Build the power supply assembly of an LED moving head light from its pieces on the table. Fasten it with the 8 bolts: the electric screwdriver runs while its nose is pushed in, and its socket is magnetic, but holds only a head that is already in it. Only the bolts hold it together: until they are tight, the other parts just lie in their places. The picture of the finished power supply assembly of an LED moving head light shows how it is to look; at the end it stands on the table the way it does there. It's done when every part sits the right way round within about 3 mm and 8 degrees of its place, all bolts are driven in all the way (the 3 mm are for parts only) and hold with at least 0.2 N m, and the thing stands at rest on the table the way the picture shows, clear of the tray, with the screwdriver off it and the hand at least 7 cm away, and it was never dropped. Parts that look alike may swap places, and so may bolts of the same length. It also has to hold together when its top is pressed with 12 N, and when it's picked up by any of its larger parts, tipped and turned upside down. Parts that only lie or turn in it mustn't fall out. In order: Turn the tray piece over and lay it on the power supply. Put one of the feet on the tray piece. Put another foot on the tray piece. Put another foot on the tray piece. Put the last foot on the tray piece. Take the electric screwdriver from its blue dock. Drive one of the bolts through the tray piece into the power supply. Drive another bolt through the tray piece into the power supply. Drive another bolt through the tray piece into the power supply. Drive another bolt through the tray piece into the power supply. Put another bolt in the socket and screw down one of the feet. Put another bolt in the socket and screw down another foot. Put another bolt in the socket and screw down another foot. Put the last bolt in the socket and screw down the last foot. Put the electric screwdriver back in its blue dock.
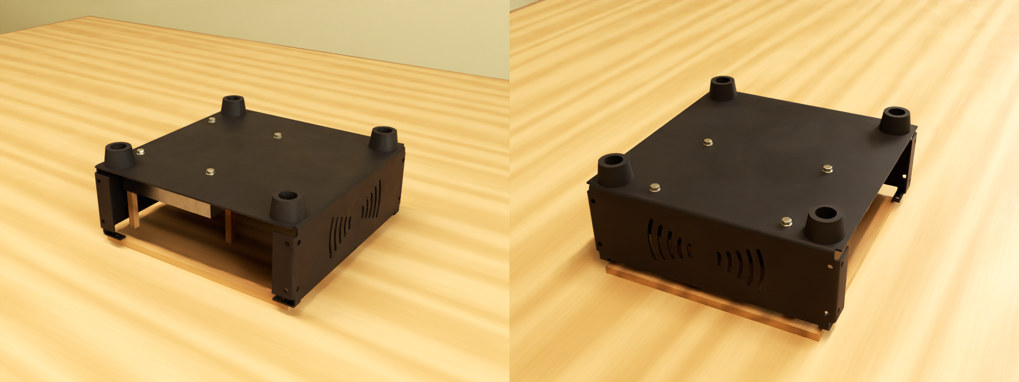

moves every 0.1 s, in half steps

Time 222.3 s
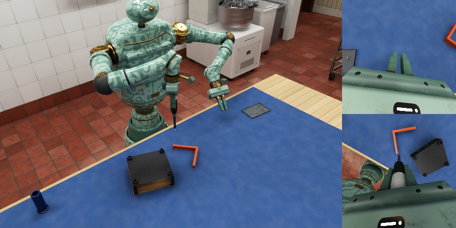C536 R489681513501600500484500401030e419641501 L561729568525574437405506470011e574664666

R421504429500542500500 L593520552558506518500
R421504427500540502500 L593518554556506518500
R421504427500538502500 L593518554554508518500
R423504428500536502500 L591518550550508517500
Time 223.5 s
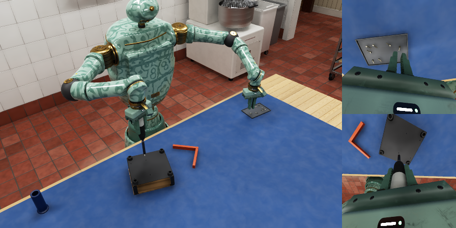C536 R456690482500600500437500422030e386647501 L601742589499600500402499482011e577659652

hold
hold
hold
hold
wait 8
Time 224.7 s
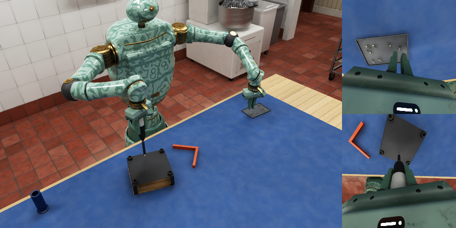C536 R456690482501600500437500422030e386647501 L601742589499600500402499482011e576659652

hold
hold
hold
hold
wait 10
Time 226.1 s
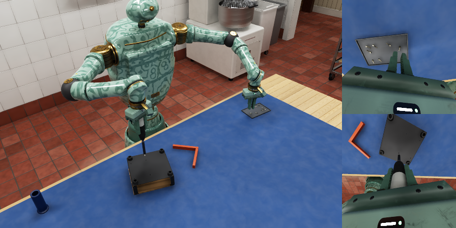C536 R456690482501600500437500422030e386647501 L601742589499600500402499482011e576659652

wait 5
R500500502 L500502502
R500506500 L500506502e501496494
R500514500 L500512500
R502520500 L498518500
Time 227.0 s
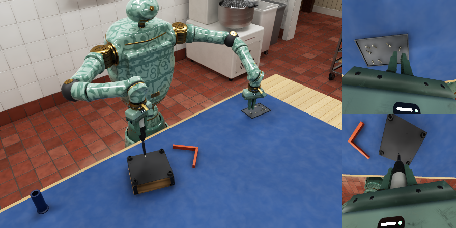C536 R456692481500600499437500422030e386648501 L601744589499600500402499482011e576659651

R502522502 L498528502
R502518500 L500530500
R500514500 L500522500
R500510500 L498514500
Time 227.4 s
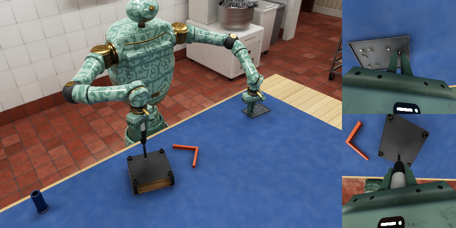C536 R456697481500600500437500422030e387650501 L601749589499600500402499482011e576662649

R498506502
R500502502 L500502502
hold
R500498502
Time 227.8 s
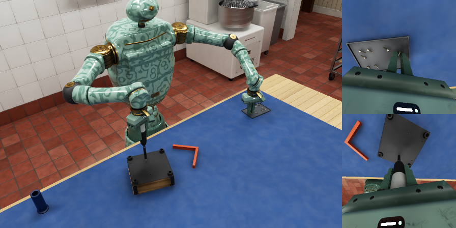C536 R456698481501600500437500422030e387651501 L601750589499600500402499482011e576662649

L500500502500500500489
hold
hold
hold
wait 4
